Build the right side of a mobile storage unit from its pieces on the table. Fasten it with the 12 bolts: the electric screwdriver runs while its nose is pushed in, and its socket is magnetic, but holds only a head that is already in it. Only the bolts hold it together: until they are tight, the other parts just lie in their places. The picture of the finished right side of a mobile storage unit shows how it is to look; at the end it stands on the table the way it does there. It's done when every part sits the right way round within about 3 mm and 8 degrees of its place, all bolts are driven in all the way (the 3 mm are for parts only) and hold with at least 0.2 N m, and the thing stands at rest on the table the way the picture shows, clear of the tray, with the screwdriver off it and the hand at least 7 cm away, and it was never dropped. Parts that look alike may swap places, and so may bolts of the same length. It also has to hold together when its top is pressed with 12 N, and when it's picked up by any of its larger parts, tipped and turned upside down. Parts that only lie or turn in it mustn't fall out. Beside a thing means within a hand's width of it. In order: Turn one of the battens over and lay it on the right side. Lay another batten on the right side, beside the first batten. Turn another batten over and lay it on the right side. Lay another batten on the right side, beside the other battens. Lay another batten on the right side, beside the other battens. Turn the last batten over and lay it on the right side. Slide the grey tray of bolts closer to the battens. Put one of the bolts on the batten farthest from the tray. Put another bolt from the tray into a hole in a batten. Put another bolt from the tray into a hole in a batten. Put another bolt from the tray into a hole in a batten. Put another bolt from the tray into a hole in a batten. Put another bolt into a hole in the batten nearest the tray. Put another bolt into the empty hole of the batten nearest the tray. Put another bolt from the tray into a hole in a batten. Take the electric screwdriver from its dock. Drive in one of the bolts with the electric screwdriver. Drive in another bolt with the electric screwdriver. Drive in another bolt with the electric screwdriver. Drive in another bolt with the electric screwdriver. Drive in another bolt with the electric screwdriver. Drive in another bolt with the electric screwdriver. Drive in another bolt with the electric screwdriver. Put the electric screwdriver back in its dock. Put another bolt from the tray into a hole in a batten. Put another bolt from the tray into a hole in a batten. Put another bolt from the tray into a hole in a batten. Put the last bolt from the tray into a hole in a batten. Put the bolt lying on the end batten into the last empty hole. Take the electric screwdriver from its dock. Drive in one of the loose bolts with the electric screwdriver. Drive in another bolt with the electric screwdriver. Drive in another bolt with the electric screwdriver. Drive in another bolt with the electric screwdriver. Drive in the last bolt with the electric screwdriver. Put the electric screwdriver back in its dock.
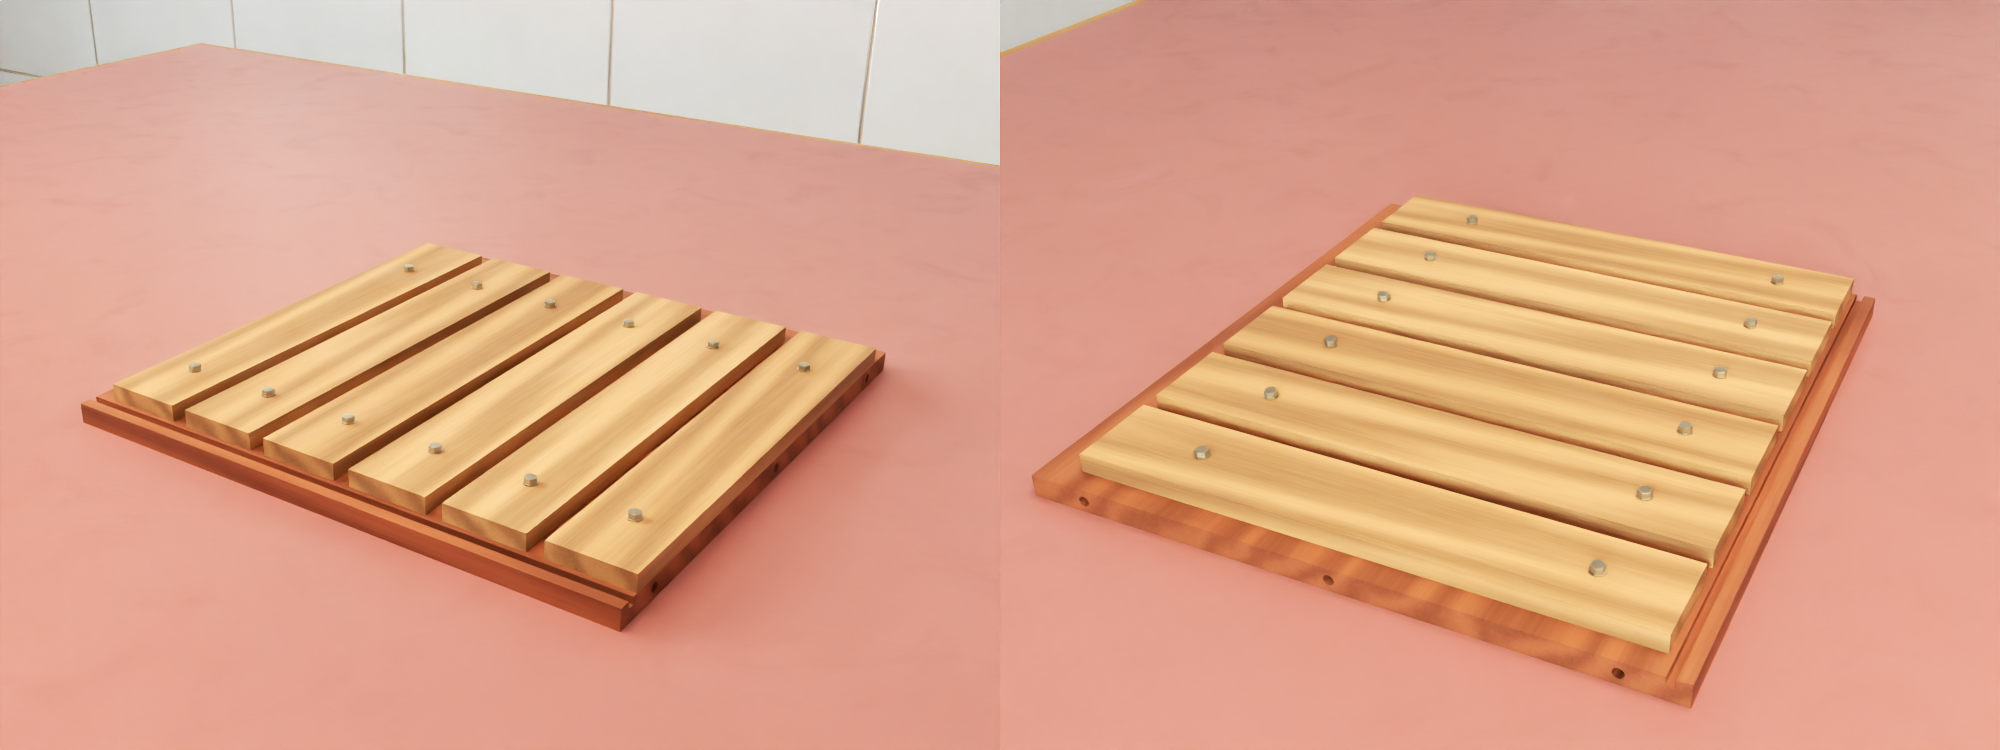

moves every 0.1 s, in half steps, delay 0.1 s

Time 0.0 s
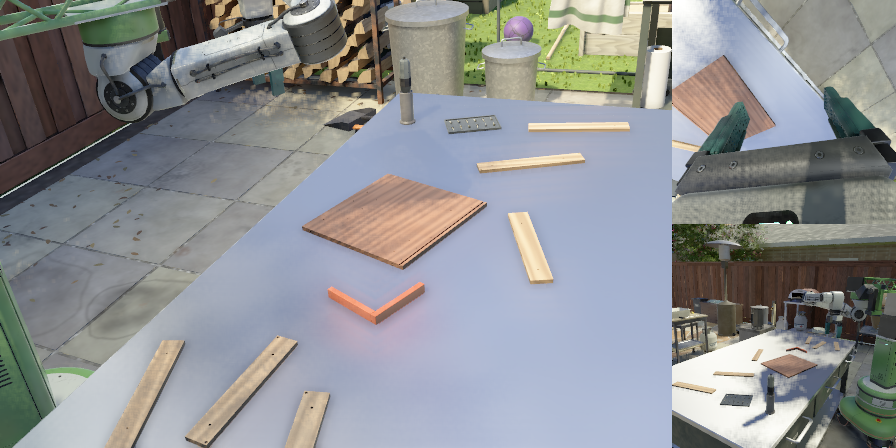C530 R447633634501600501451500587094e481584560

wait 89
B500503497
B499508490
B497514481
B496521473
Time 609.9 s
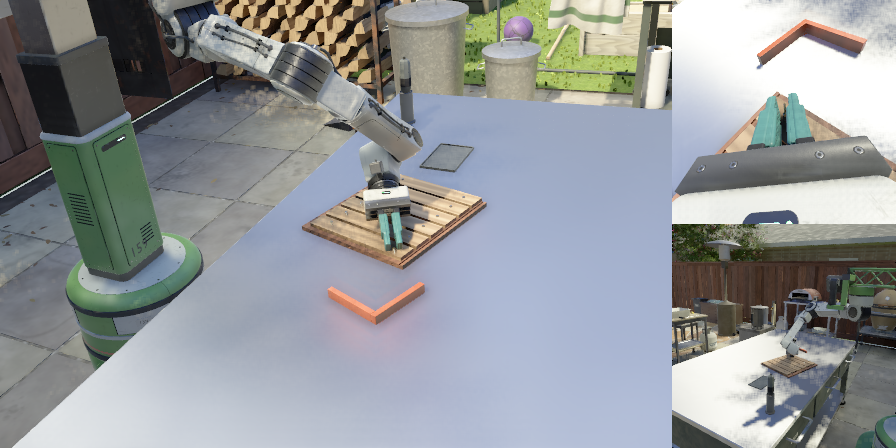C530 R509696552504547412400500495013e473604563

hold
hold
R500500500500500500497
hold
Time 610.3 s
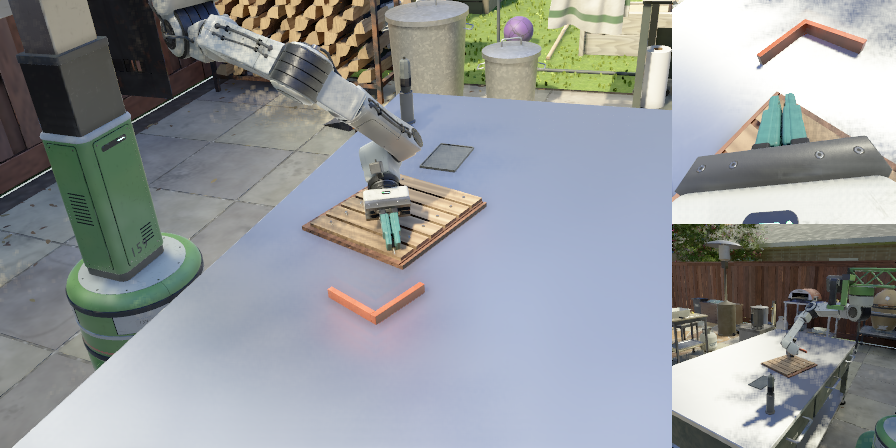C530 R509696552504547412400500495007e473604563

hold
hold
hold
hold
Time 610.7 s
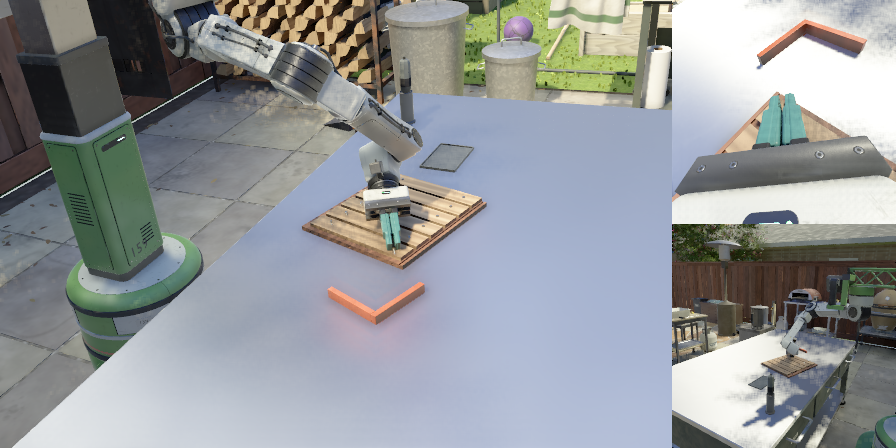C530 R509696552504546412400500495006e473604563

hold
hold
hold
hold
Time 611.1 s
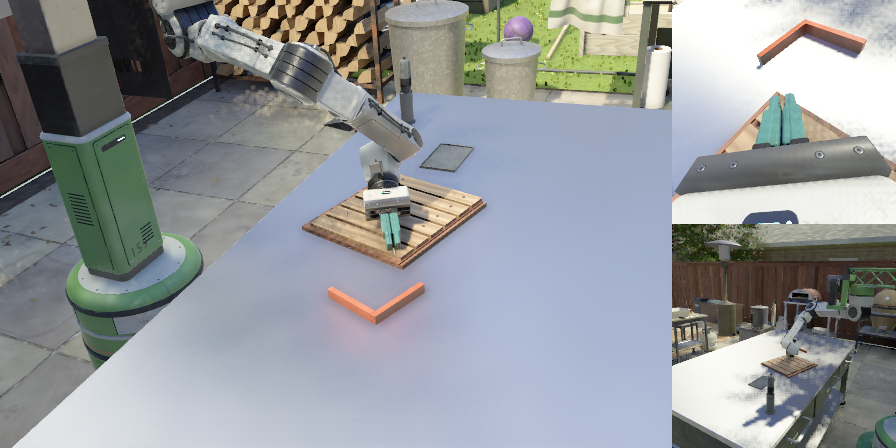C530 R509696552504546412400500495006e473604563

hold
hold
hold
R500496500
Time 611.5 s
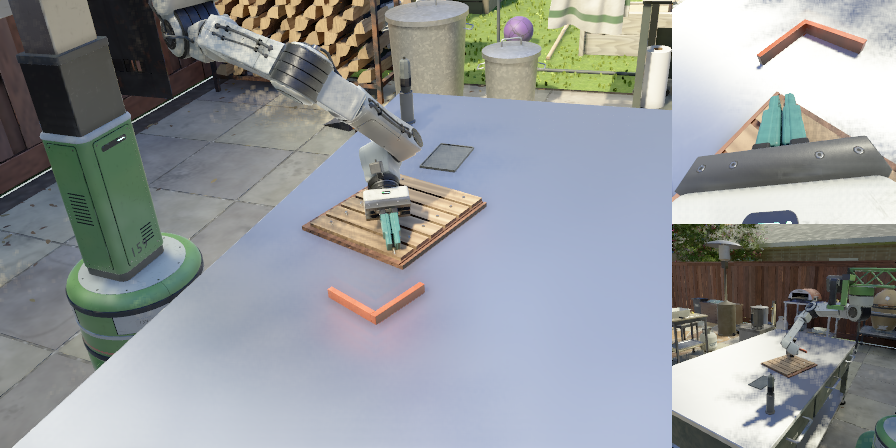C530 R509696552504546412400500495006e473604563

R500484500
R500472500504500500500
R500466500516500501500
R501468497530502501500
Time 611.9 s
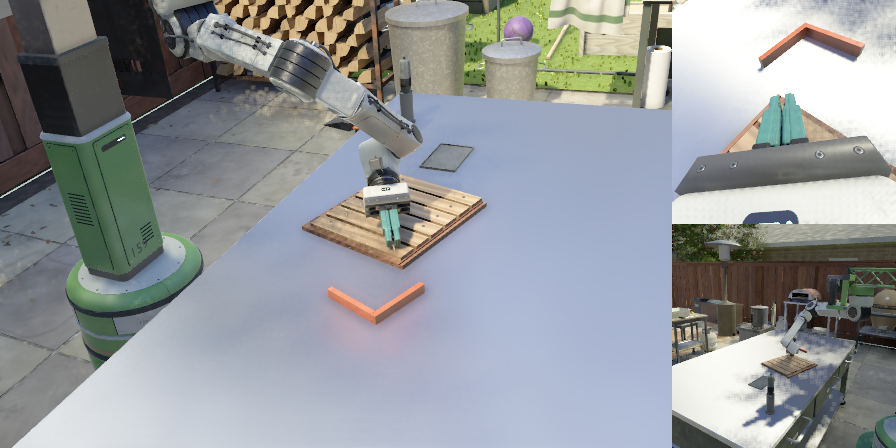C530 R509693552504548412400500495006e472602562

R498478496542502503500
R499488498551500503500
R500496500557500502500
R501500502560500503500
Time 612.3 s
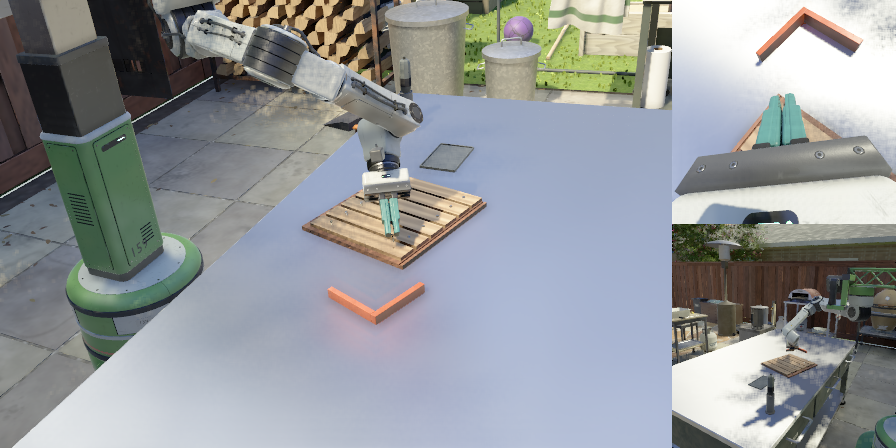C530 R509688551502570428400499496006e461592553

R499504503560500503500
R499504503559500501500
R501504502559500501500
R502504504560500503500
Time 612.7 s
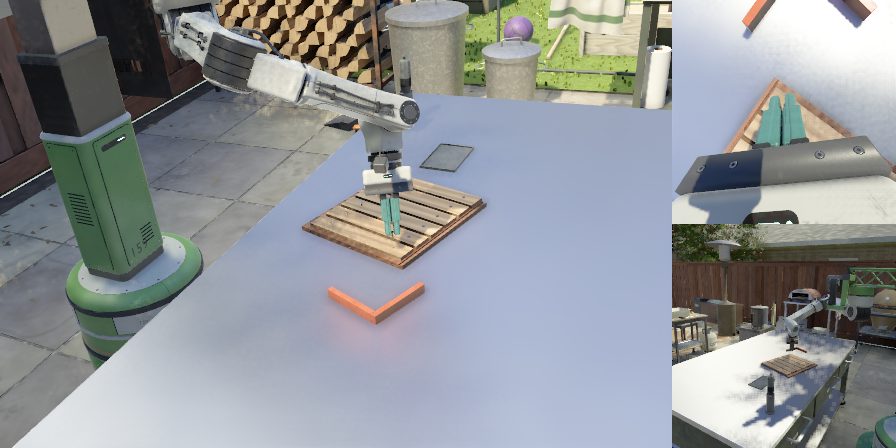C530 R509688552501593463400499495006e444591545

R500504504558500504500
R500504504555500503500
R500504504550500502500
R500506504543500501500
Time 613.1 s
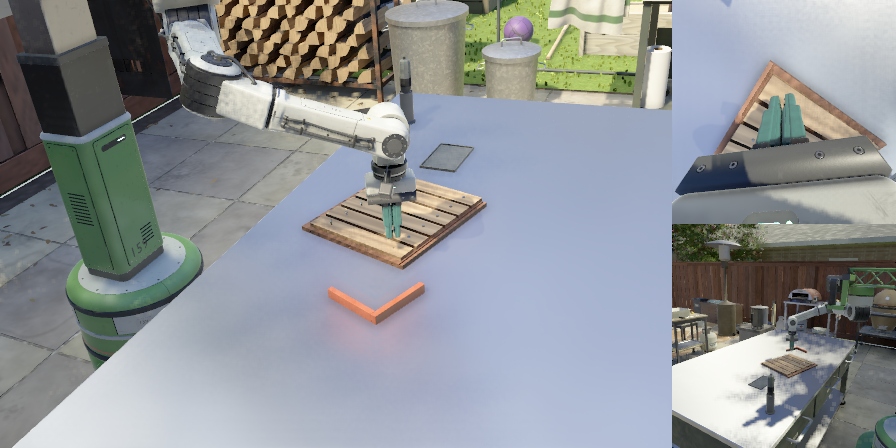C530 R509689552498600504400498495006e434601542

R499506503534500501500
R498508501528500502500
R498512501519500502500
R499516503512500501500
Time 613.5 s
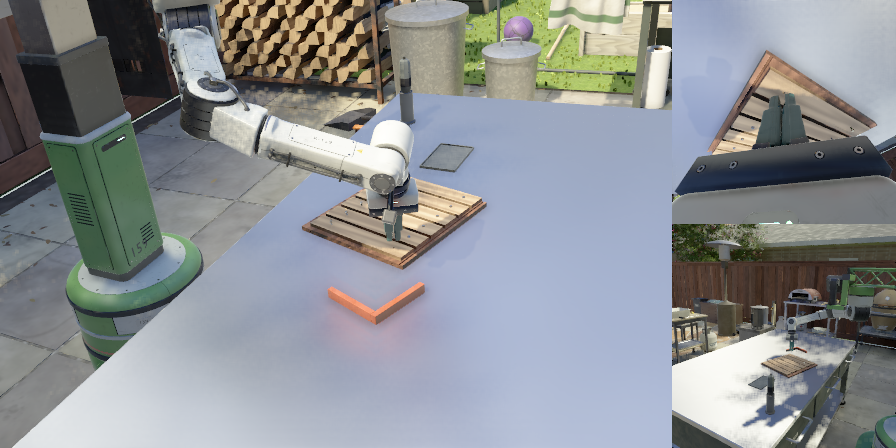C530 R509690553497595530400499494006e432610543

R501518502
R500518500
hold
hold
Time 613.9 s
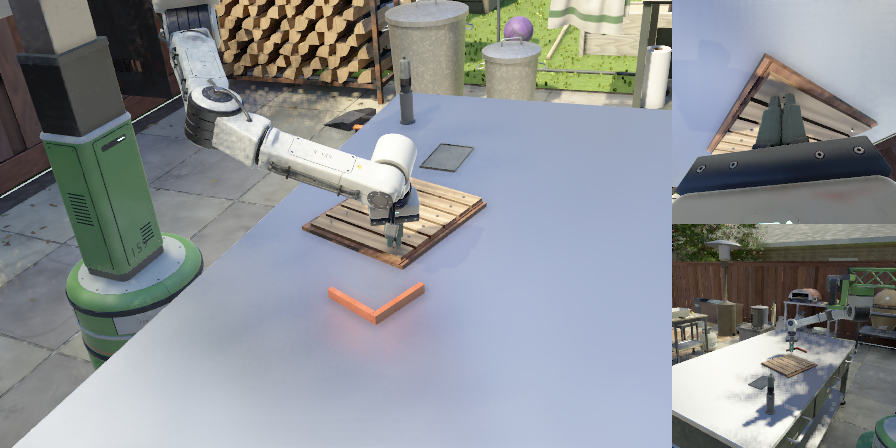C530 R509694553497594535400499494006e433614544

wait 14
R500500500
R500504500
R500508500
R500508500
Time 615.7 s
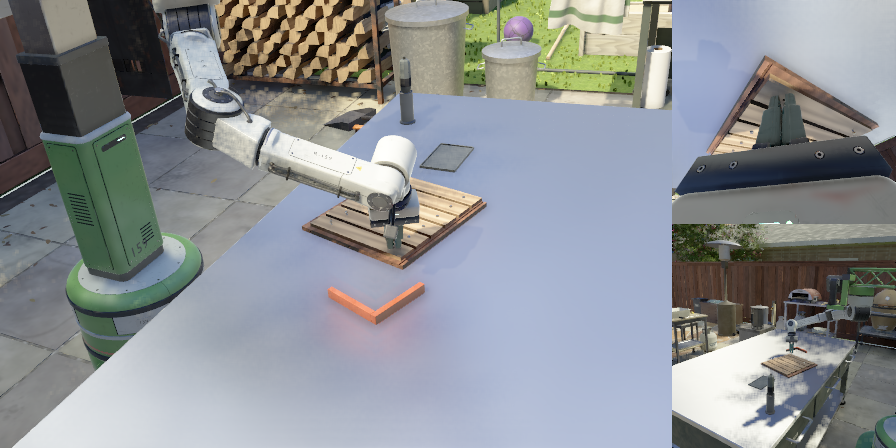C530 R509695553497594534400499494006e433615544

R501506502
R501504502
R500504500
R500504500
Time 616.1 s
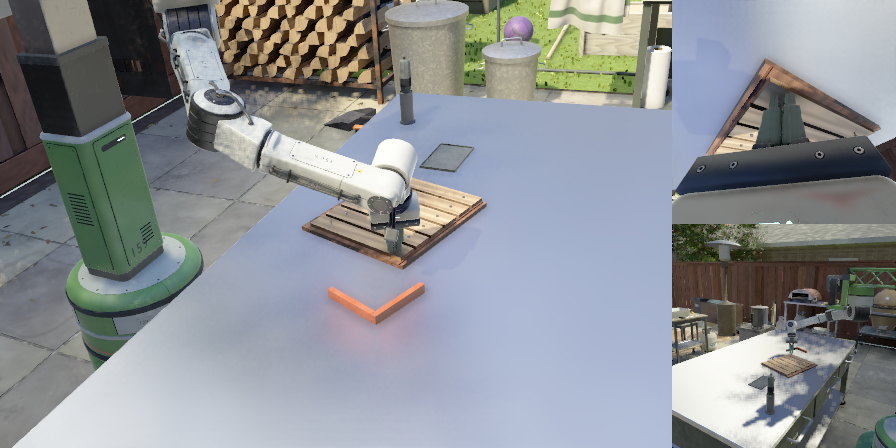C530 R509696553497594534400499494006e433615544

R500504500
hold
hold
hold
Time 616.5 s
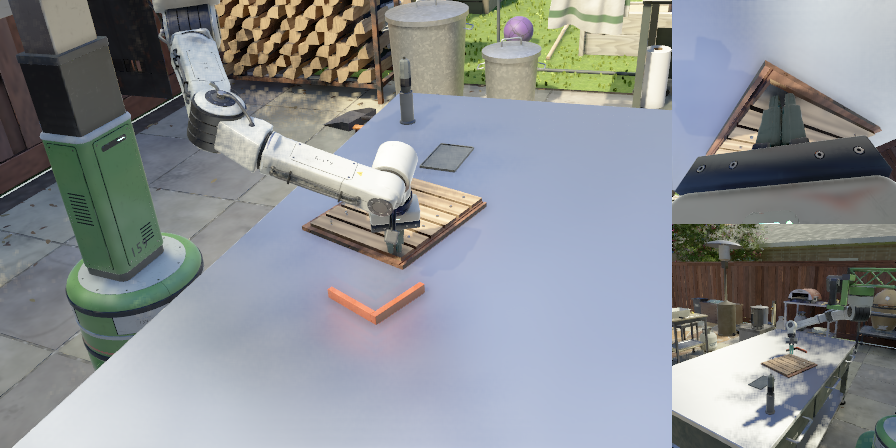C530 R509697553497594535400498494006e433616544

hold
hold
hold
R498500501
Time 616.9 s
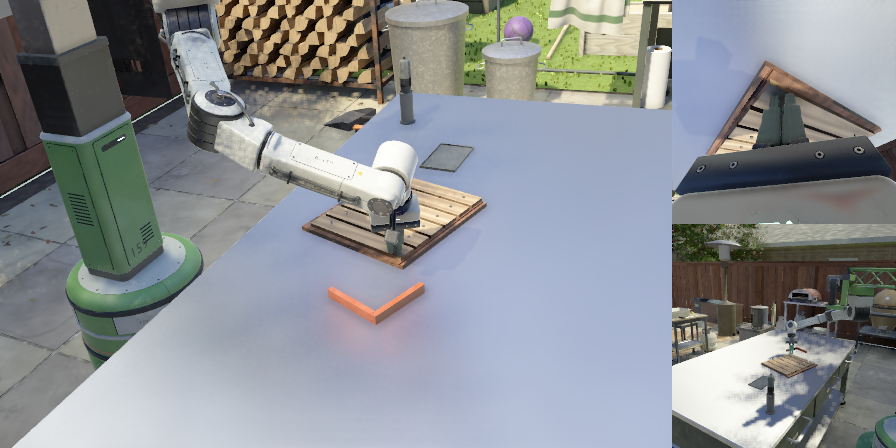C530 R509697553497594534400499494006e433616544

R498500501500500500507
hold
hold
hold
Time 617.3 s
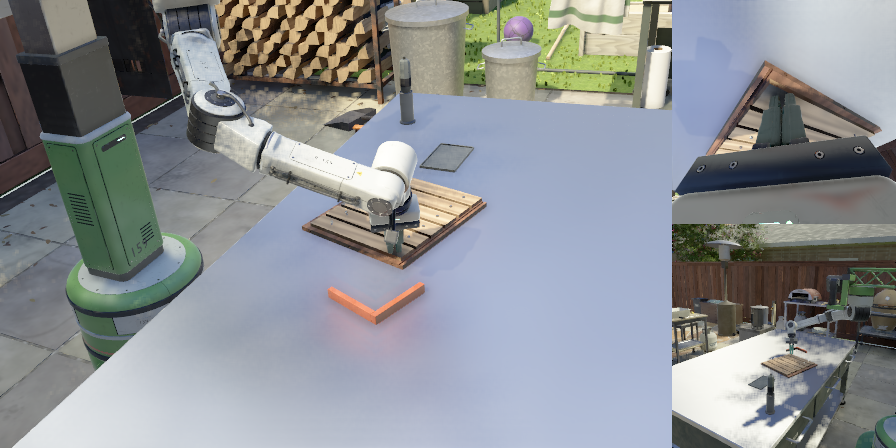C530 R509697553497594534400499494006e433616544

hold
hold
hold
hold
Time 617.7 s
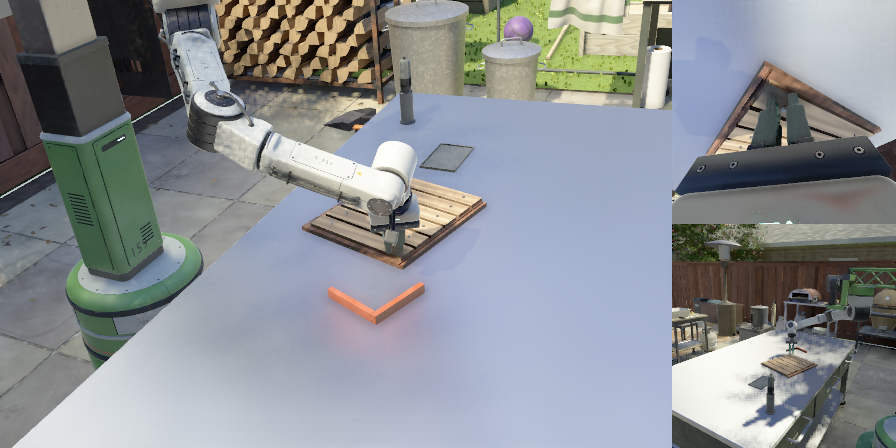C530 R509697553497594534400498494013e433616544

hold
hold
hold
hold
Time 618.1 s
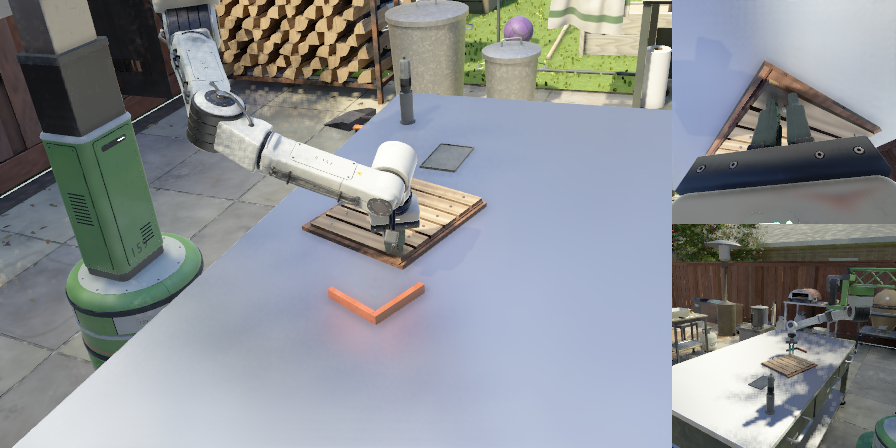C530 R509697553497594534400498494013e433616544

hold
hold
hold
hold
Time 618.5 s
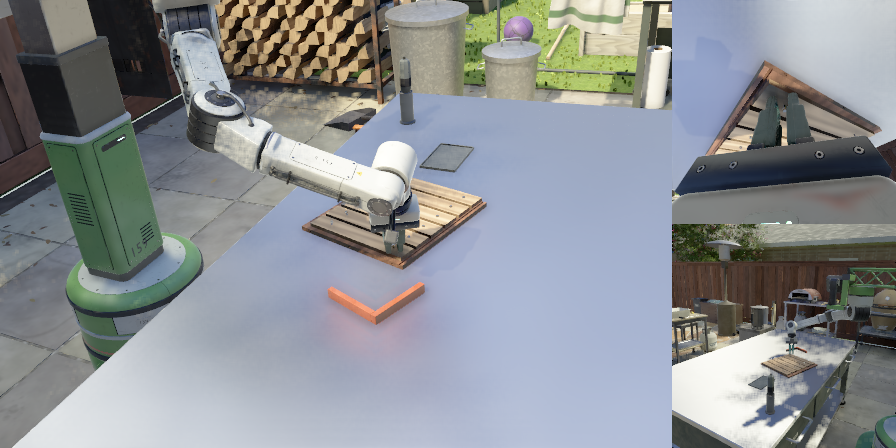C530 R509697553497594534400498494013e433616544

hold
hold
hold
hold
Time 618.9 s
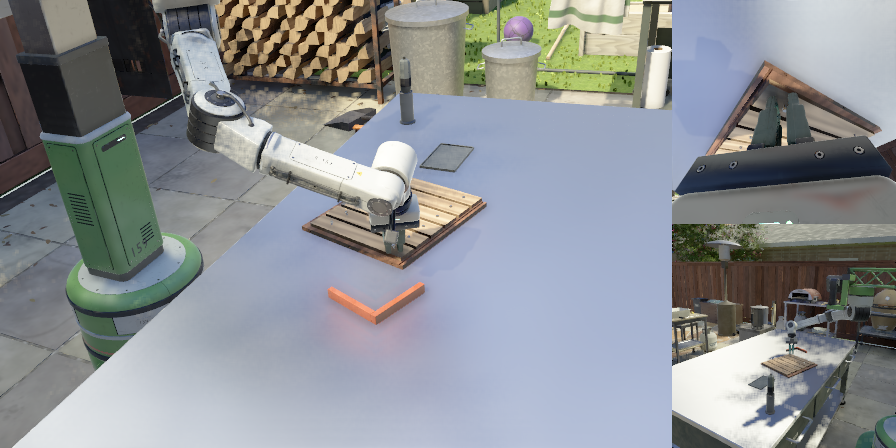C530 R509697553497594534400498494013e433616544

hold
hold
hold
hold
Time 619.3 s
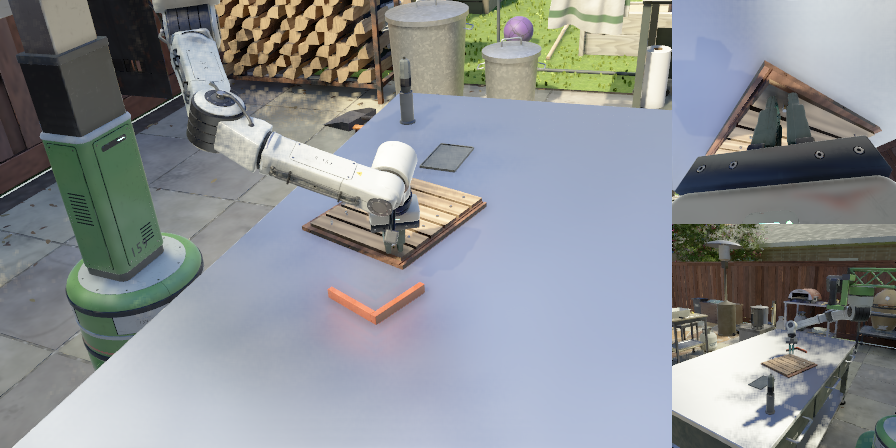C530 R509697553497594534400498494013e433616544

hold
hold
hold
hold
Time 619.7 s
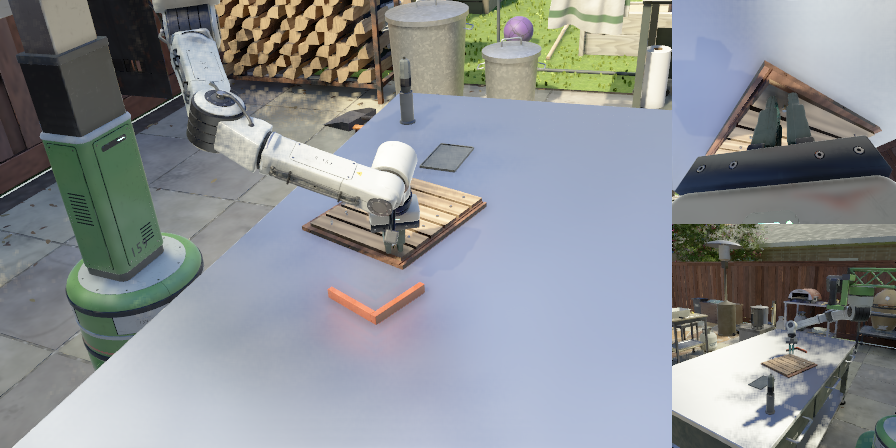C530 R509697553497594534400498494013e433616544

hold
hold
hold
hold
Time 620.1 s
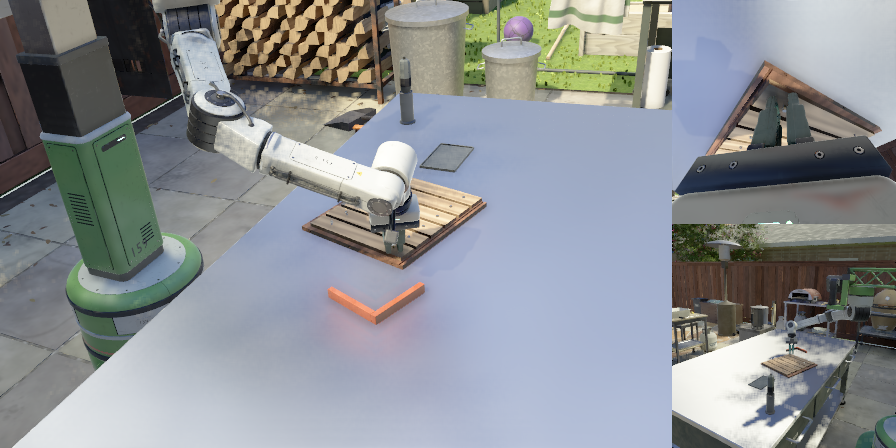C530 R509697553497594534400498494013e433616544

hold
hold
hold
hold
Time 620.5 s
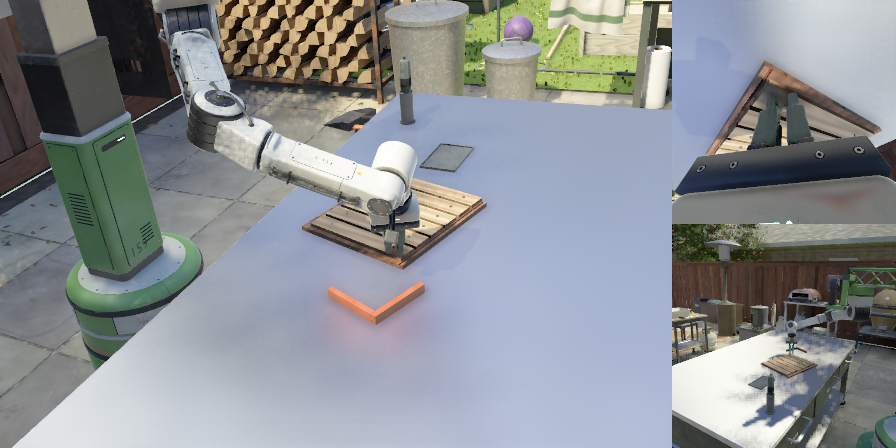C530 R509697553497594534400498494013e433616544

hold
hold
hold
hold
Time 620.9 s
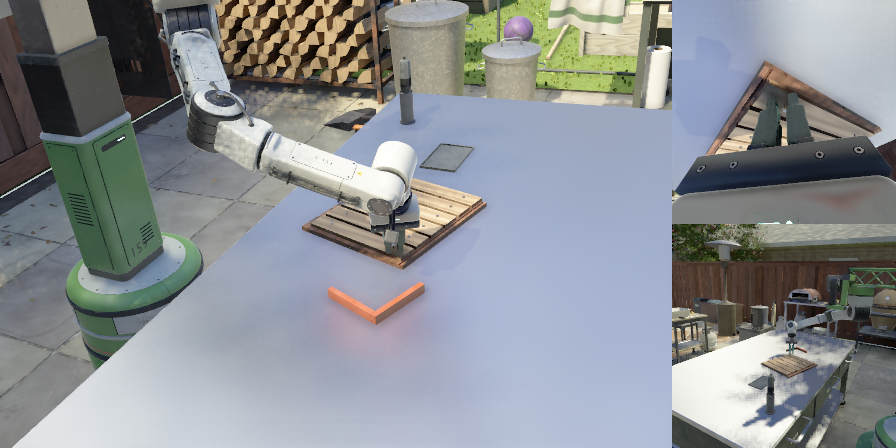C530 R509697553497594534400498494013e433616544

hold
hold
hold
hold
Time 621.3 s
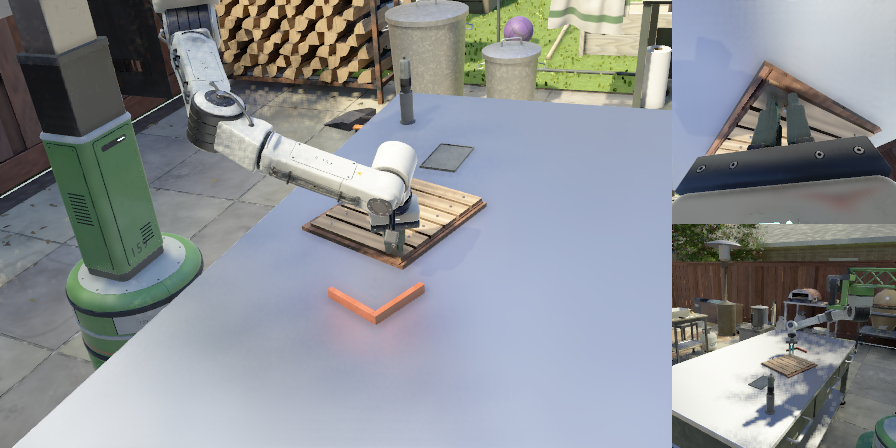C530 R509697553497594534400498494013e433616544

hold
hold
hold
hold
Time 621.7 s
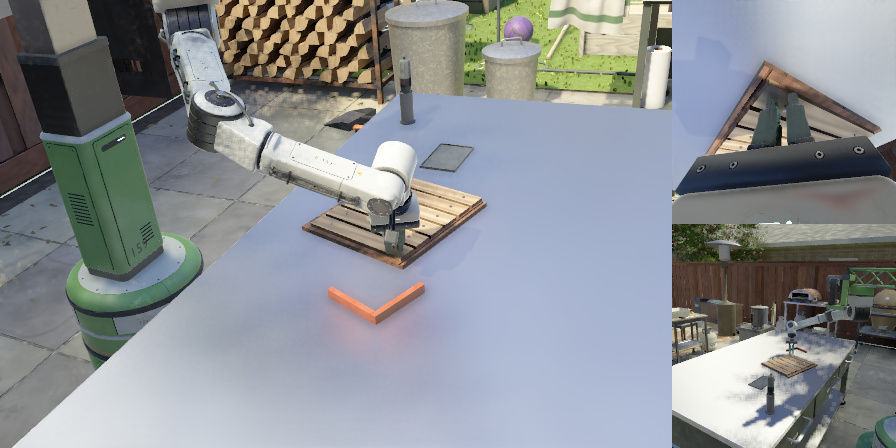C530 R509697553497594534400498494013e433616544

hold
hold
hold
hold
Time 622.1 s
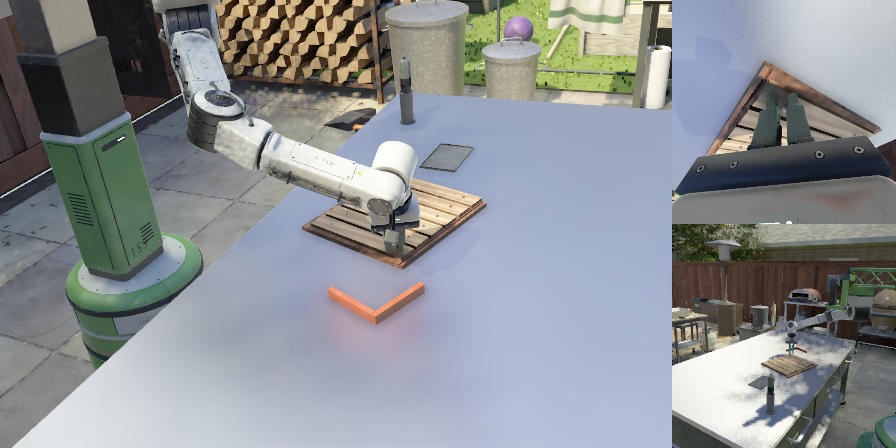C530 R509697553497594534400498494013e433616544

hold
hold
R500492500
R500476500
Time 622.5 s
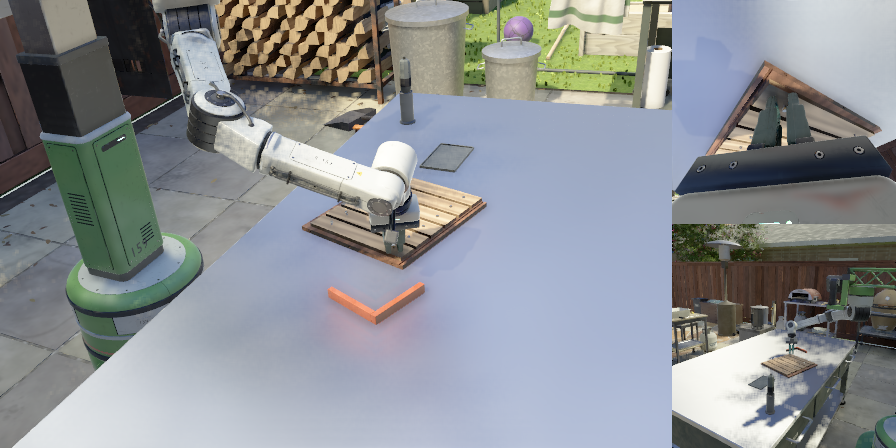C530 R509697553497594534400498494013e433616544

R500452500
R500426504
R500424504e488474490
R499456503e488514499
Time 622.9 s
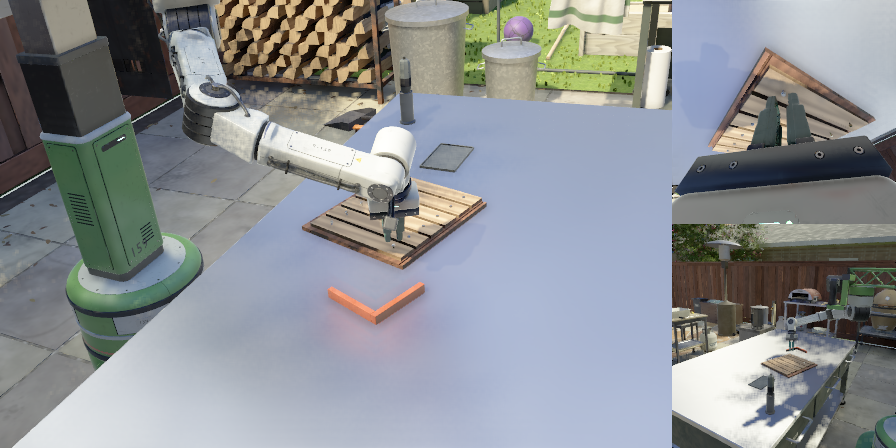C530 R509688553497594534400499494013e432610543

Re492548506
R500500500e496558511
Re498560514
Re499556516
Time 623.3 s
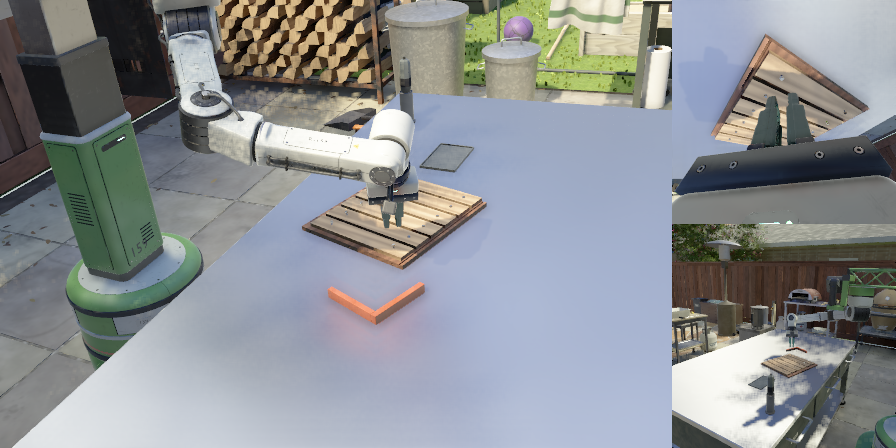C530 R509682553497594535400499494013e429617544

Re503556519
Re505556520
R501498502500498500500e506552521
R500476504500498500540e507530514
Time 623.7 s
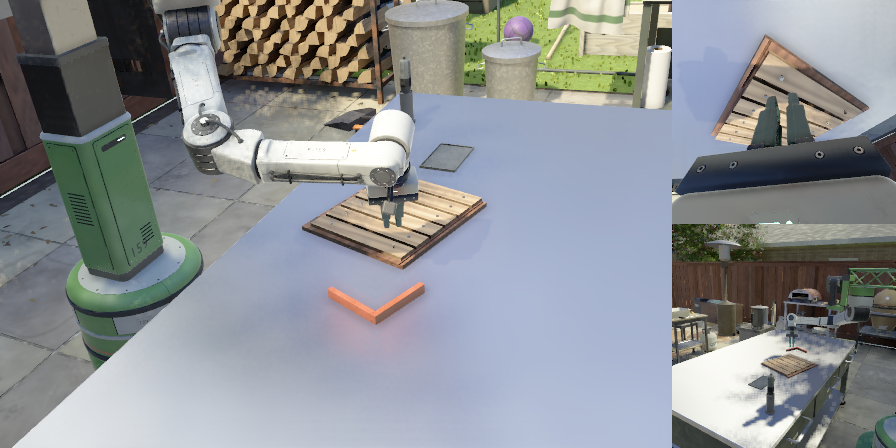C530 R509682553497594535400499495013e429629547

R501434511498496501540
R502402521498490501540
R504394534498486501540
R505402549497480499540
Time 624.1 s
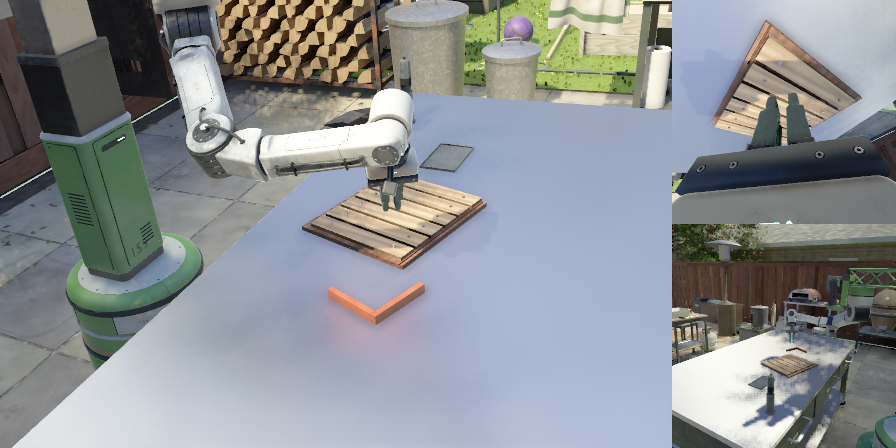C530 R509671555495594534400498491013e431629548

R507412566497474499540e532466497
R508428581497468499500
R509448594496464500500
R511468602495460498500
